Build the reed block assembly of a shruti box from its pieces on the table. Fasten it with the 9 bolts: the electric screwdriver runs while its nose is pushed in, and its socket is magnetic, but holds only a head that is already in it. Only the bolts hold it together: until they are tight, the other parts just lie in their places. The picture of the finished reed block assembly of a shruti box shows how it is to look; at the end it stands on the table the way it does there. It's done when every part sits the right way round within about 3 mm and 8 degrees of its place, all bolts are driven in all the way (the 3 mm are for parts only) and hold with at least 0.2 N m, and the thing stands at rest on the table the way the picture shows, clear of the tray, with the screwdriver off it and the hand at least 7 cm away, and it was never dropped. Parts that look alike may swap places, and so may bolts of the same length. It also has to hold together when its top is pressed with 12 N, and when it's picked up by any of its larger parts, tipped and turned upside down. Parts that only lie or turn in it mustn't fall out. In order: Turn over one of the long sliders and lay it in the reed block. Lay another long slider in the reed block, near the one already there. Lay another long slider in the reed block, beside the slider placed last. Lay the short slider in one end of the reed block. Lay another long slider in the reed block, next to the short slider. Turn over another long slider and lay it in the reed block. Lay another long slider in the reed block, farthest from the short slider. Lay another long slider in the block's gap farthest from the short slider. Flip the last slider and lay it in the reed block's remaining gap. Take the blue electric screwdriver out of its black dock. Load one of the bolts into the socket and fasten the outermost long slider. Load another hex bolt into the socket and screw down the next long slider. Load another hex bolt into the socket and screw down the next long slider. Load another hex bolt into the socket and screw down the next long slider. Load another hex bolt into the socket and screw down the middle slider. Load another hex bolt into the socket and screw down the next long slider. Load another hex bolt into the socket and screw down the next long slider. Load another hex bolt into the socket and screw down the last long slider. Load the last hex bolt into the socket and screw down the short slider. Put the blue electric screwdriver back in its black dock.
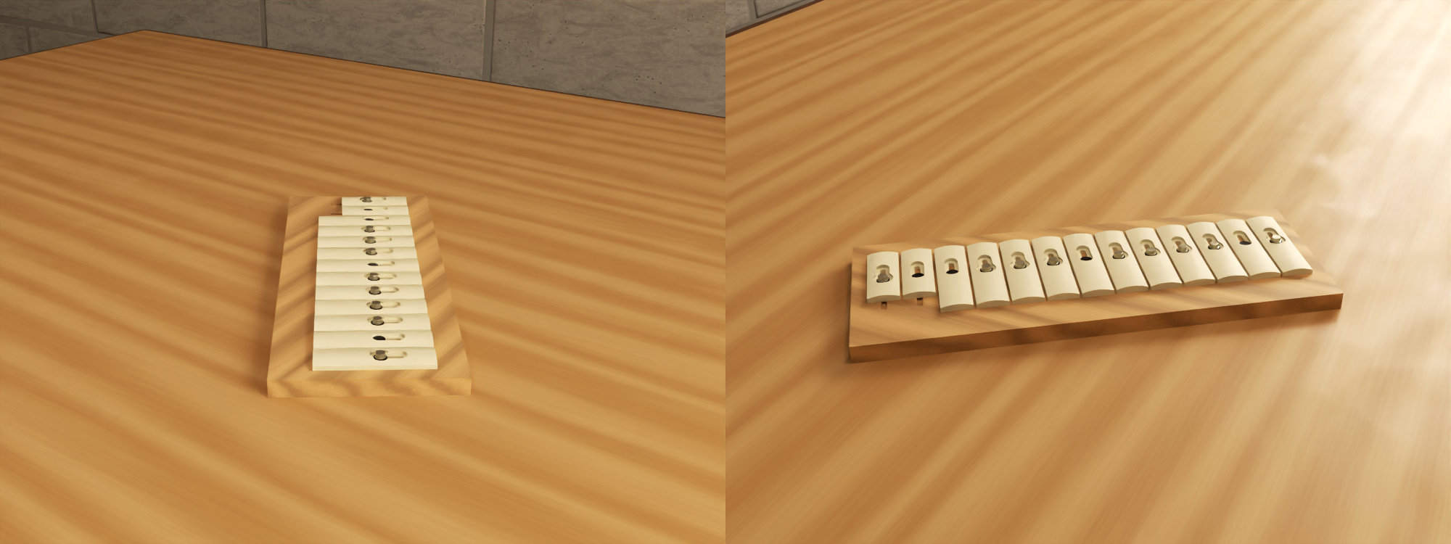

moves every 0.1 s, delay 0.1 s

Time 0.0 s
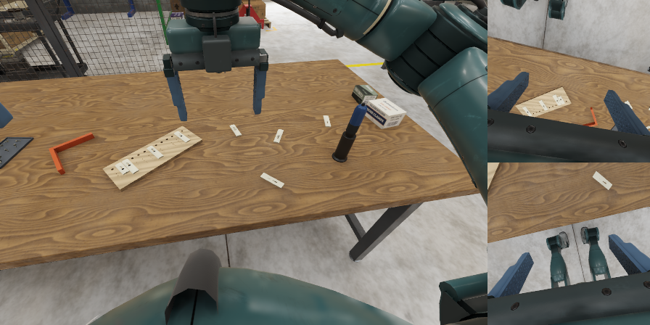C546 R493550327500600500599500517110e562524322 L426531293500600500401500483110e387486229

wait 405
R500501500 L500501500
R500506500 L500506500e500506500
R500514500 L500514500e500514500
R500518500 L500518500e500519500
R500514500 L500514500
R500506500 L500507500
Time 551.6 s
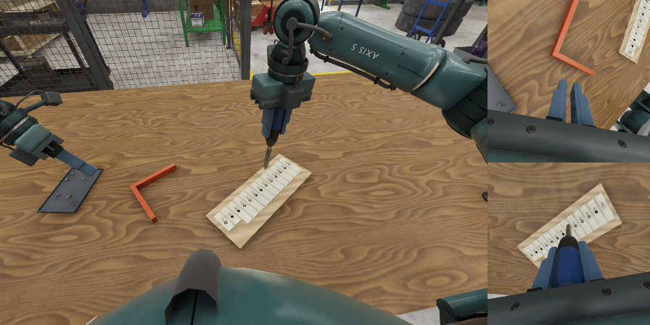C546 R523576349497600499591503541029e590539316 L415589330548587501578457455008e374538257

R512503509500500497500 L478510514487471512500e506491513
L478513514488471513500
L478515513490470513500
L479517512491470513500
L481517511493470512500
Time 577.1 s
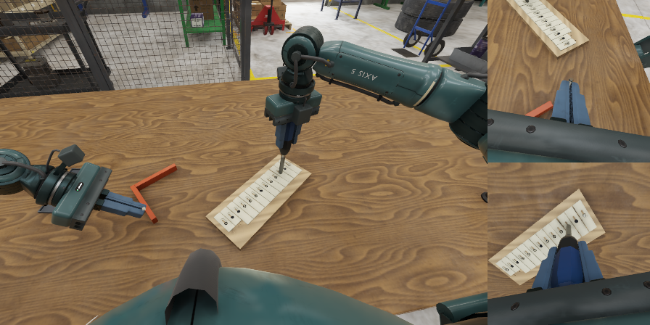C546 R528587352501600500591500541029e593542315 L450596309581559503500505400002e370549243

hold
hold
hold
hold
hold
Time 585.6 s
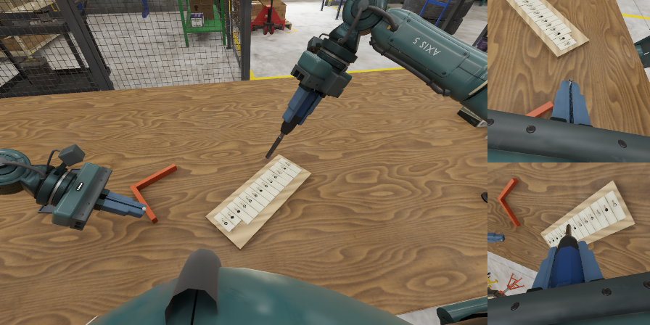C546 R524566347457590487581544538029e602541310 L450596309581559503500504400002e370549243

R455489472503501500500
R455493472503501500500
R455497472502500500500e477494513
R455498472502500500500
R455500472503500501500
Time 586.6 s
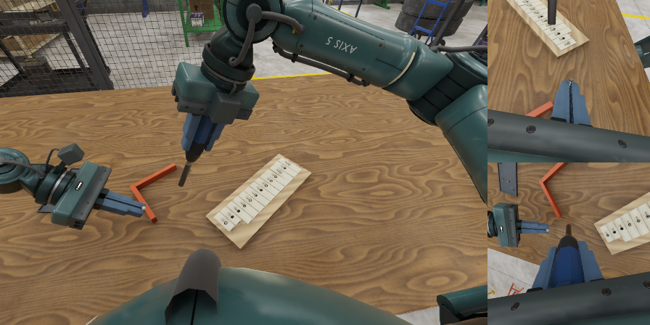C546 R476562317458591496582539541029e568535322 L450596309580559503500504400002e370549243

R468502481
R482501489501500501500
R493500496
hold
hold
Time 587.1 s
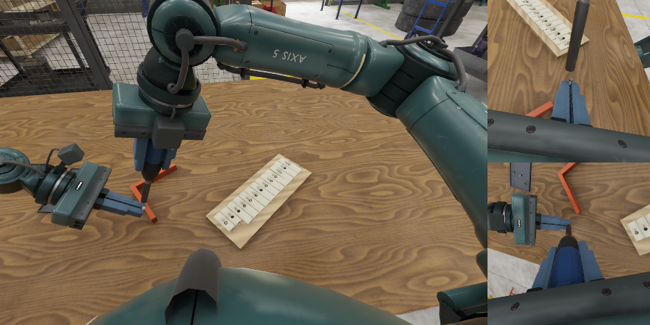C546 R464563310458591499583539541029e559533323 L450596309581559503500504400002e370549243

R501500501
hold
hold
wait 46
L500497502
L500495503
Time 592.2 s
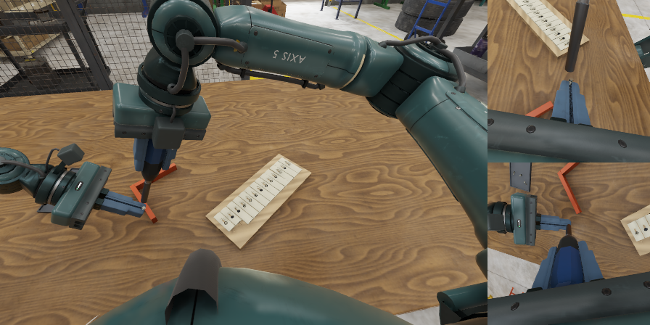C546 R464563310458591499583539541029e559533323 L450595309581559503500504400002e370549243

L501493504
L502493503
L501494502
L501495500
L502496499
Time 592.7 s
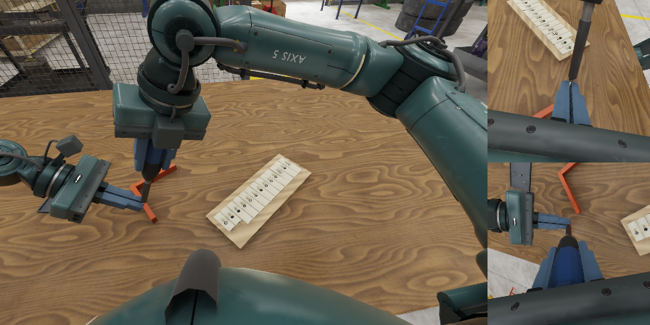C546 R464563310458591499583539541029e559533323 L451592310581559503500504400002e370548244

L502497498
L500498499
R500499500 L499498501
L501499502
L503500502
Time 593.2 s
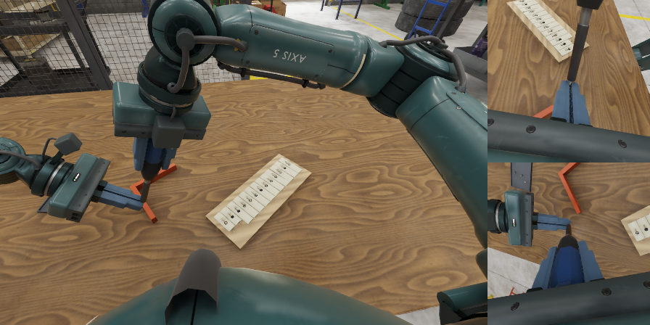C546 R464563310458591499583538541029e559533323 L451591310580559503500504400002e370548244

L502500499
L499499497
L498499499
L498499502
L501500502
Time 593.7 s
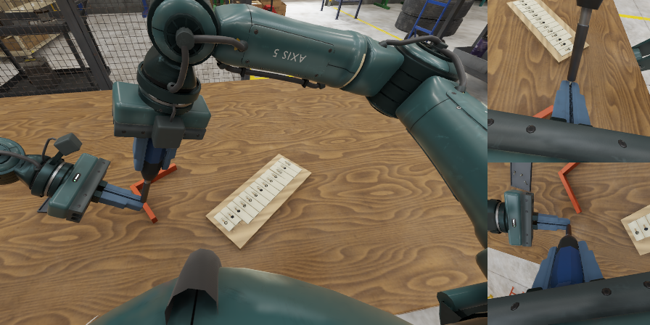C546 R464563310458591499582539541029e559533323 L451591310580559503500504400002e370548244

L503500500
L502499499
L500497499
L501495500
L502495500
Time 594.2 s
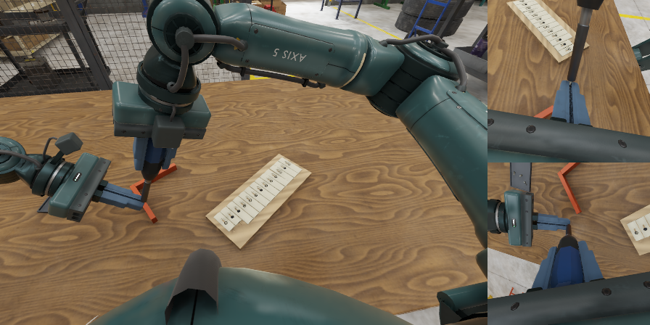C546 R464563310458591499583539541029e559533323 L451591310580560503500504400002e370548244

L503495500
L503495500
hold
hold
L501499500
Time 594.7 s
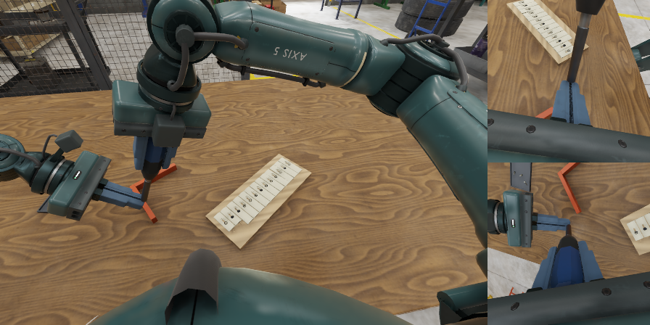C546 R464562310458591499583539541029e559533323 L452590310580560503500504400002e370548244

L500501501
L499502501
hold
L500500500
L500500500
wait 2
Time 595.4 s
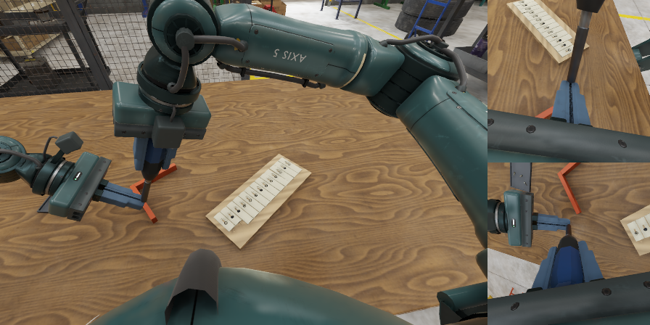C546 R464563310458591499583538541029e559533323 L452591310580559503500504400002e370548244

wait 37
L500500500500500500514
L500500500500500500507
hold
hold
L499500500
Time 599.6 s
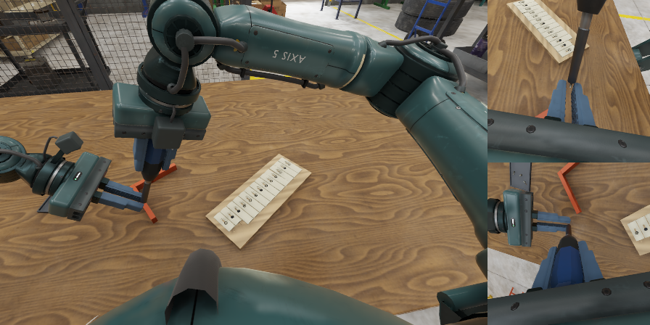C546 R464563310458591499583539541029e559533323 L452591310580559503500504400008e370548244

R502496500 L493499500
R506495502 L485498501
R520499512500500496500 L474492506
R535505523500500492500 L465487512500500502500
R544509529500500491500 L457491516497498509500
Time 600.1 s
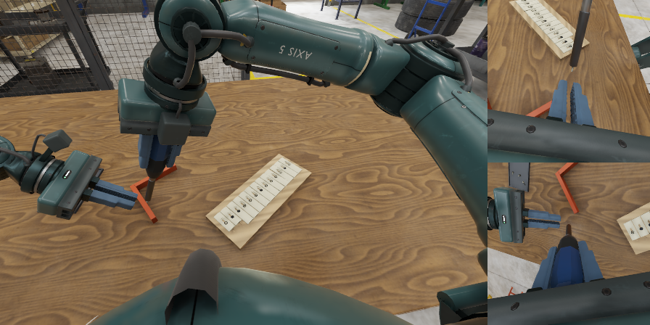C546 R472563315463593499585534541029e565533323 L441588313580560503500504400008e370547242

R546511529500500491500 L450499517494496517500
R545511528500500490500 L446504517493494522500
R545510528500500490500 L445505518493493524500e502488512
R545510529501500491500 L445508518494492525500
R546511530501500491500 L447512517495491526500
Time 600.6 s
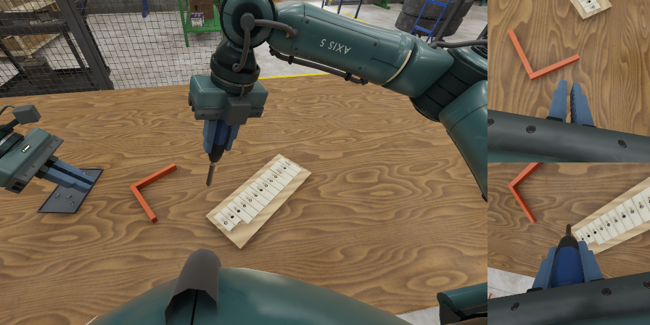C546 R494569329478598499589521541029e580534320 L416589321556583502510496401008e371542247

R545512530500500490500 L449521516495491526500
R545512530500501490500 L451529516496491526500
R543513528500500490500 L455535515497490526500
R541513526500500491500 L460536513498491525500
R529510519501500493500 L472528509499493518500
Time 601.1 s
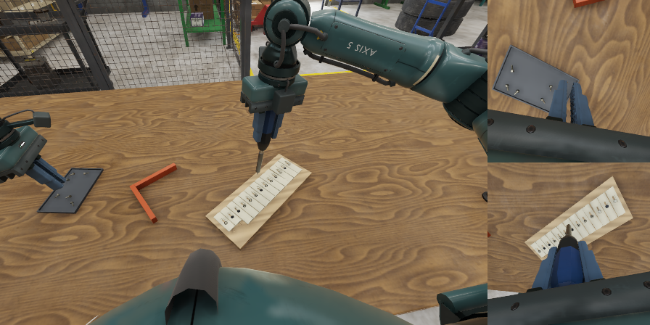C546 R520576346497600499591503541029e589536317 L389604329510600500530497405008e373542255

R516506510 L484517506500496511500
R505501504 L493507503
hold
R500499500500500499500
hold
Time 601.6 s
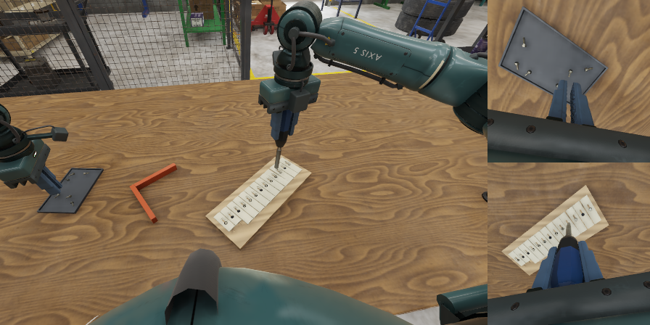C546 R524578349500600500591500541029e590536316 L384608331500600500533500406008e374543257

R500499500500500500500
hold
hold
hold
hold
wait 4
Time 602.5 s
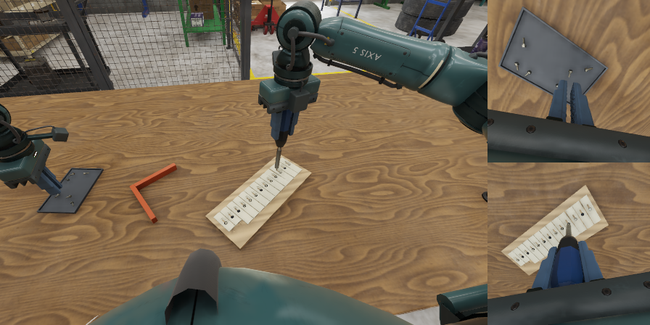C546 R524578349500600500591500541029e590536316 L384608331500600500533500406008e374543257

hold
hold
hold
hold
hold
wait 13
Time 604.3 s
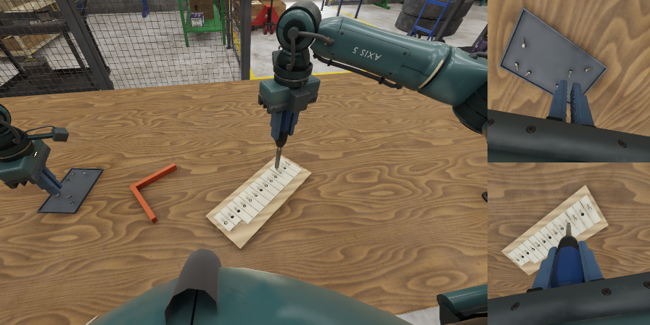C546 R524578349500600500591500541029e590536316 L384608331500600500533500406008e374543257

hold
hold
hold
hold
hold
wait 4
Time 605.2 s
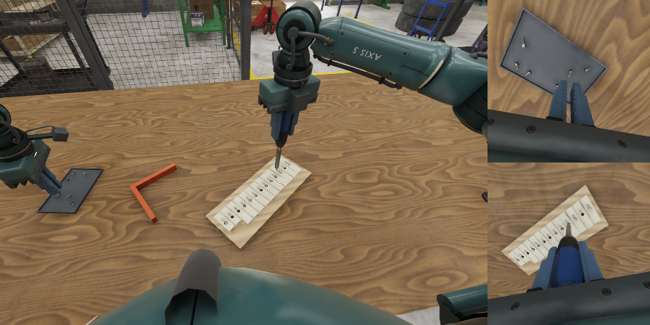C546 R524578349500600500591500541029e590536316 L384608331500600500533500406008e374543257

hold
hold
hold
hold
hold
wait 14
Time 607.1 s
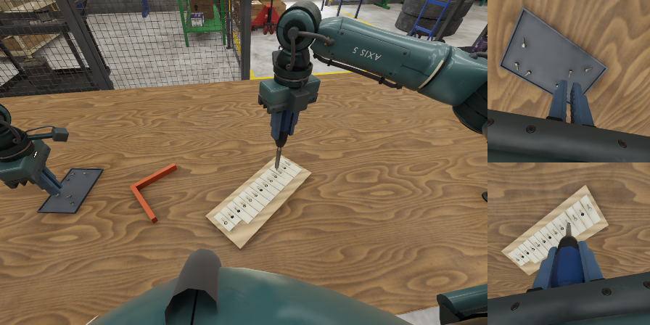C546 R524578349500600500591500541029e590536316 L384608331500600500533500406008e374543257

hold
hold
hold
hold
hold
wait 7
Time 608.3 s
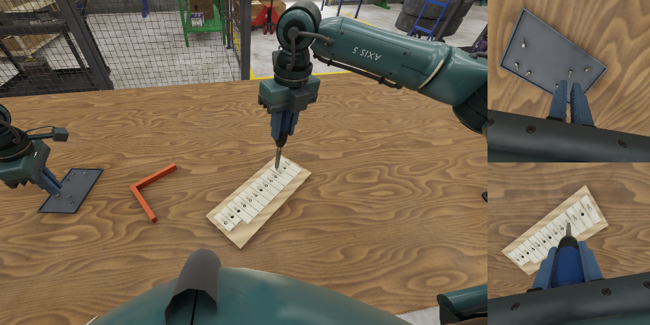C546 R524578349500600500591500541029e590536316 L384608331500600500533500406008e374543257

hold
hold
hold
hold
hold
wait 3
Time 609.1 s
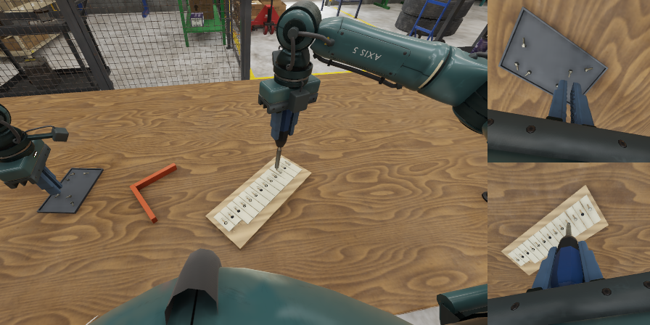C546 R524578349500600500591500541029e590536316 L384608331500600500533500406008e374543257

hold
hold
hold
hold
hold
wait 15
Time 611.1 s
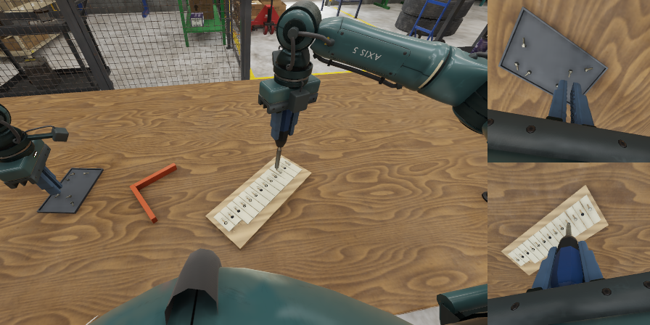C546 R524578349500600500591500541029e590536316 L384608331500600500533500406008e374543257

hold
hold
hold
hold
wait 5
R500502499 L499503500
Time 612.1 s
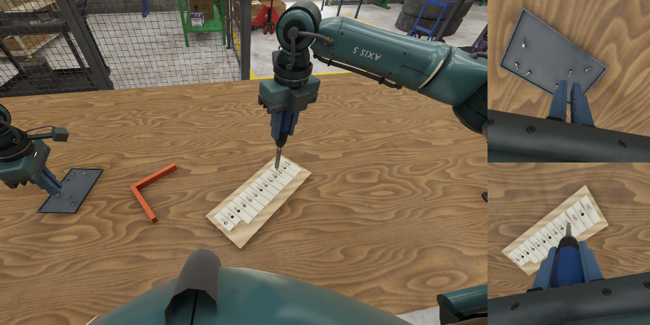C546 R524578349500600500591500541029e590536316 L384608331500600500533500406008e374543257

R500506498 L499508500
R501509497 L500513500
R501510497 L500516500
R500508498 L500515500
R499506499 L500512500
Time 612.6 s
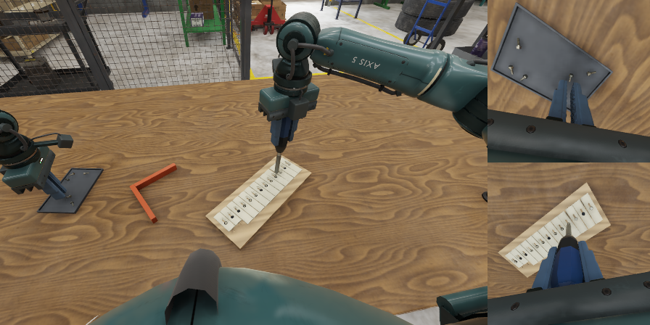C546 R524582348500600500591500541029e591538315 L384615331500600500533500406008e375545258

R499504501 L500508499
R499503502 L500505499
R500502500
R500501497 L500501500500500500493
R502501497
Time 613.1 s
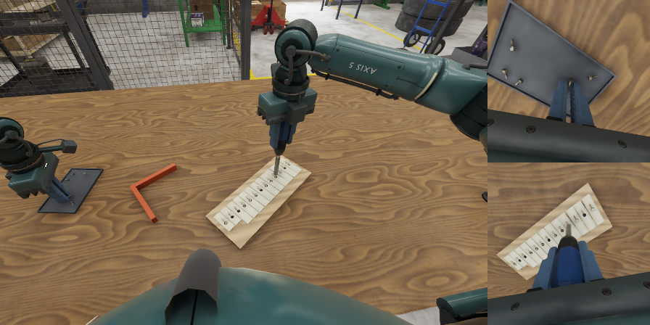C546 R524584348500600500591500541029e591539316 L384617331500600500533500406008e375546258

R503501500
R501501502
R498500501
hold
R500501499
